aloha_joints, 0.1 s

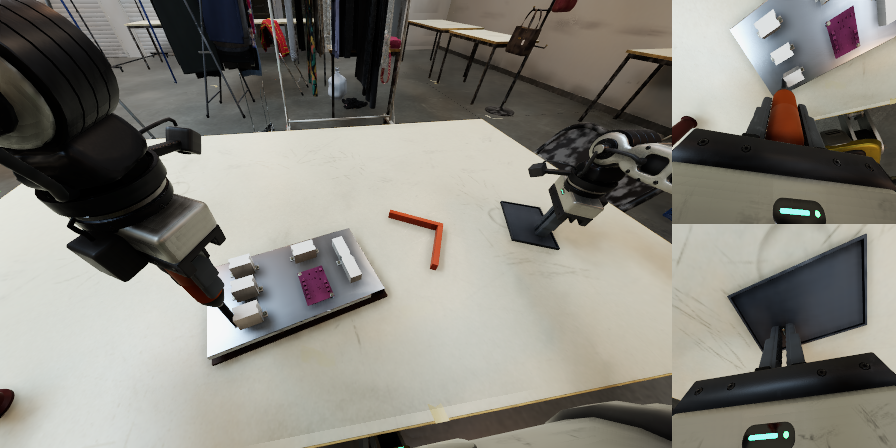R joints 65 78 -72 73 -93 82 -62, 407 -556 16, 0 0 -100, 83 -55 0, 8. L joints 105 45 -84 135 -70 94 -117, 279 131 175, 0 0 -100, -48 -88 0, 34. Torso joints 299. Base. Head -8 46. Camera 119 -12 414, 69 -10 -72, -15 -99 0
[1.840, 0.784, -1.457, 2.350, -1.219, 1.648, -2.050, 0.31, 1.136, 1.365, -1.261, 1.282, -1.617, 1.435, -1.076, 0.07, 0.299, 0.000, 0.000, 0.000, -0.146, 0.804]

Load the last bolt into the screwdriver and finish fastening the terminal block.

[1.831, 0.785, -1.465, 2.354, -1.229, 1.642, -2.052, 0.00, 1.131, 1.372, -1.260, 1.270, -1.612, 1.431, -1.094, 0.08, 0.299, 0.000, 0.000, 0.000, -0.146, 0.804]
